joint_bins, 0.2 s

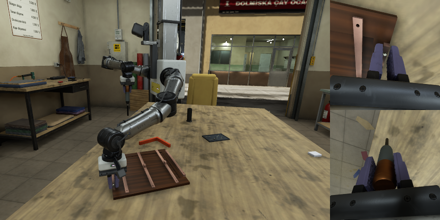R joints 103 12 -89 127 107 -96 24, 301 -11 1022, 0 -21 -98, -100 0 0, 30. L joints 59 63 -64 38 83 -77 -117, 484 725 792, 0 0 -100, 100 -1 0, 12. Torso joints 270. Base. Camera 528 1366 1235, -35 -90 -25, -94 35 2

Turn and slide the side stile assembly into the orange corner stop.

128 128 128 128 128 128 128 0 128 128 128 128 128 128 128 0 128 128 128 128
